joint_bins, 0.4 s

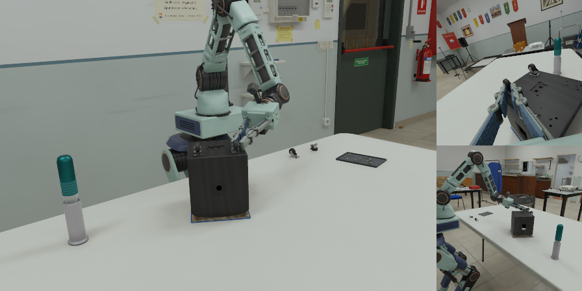R joints 18 37 14 119 64 -69 -28, 568 -287 951, 43 -86 -26, -89 -45 0, 10. Torso joints 279. Base. Camera 1296 -863 1216, -79 55 -28, 58 81 -5

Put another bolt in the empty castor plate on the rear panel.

125 111 134 138 133 134 127 19 128 128 128 128
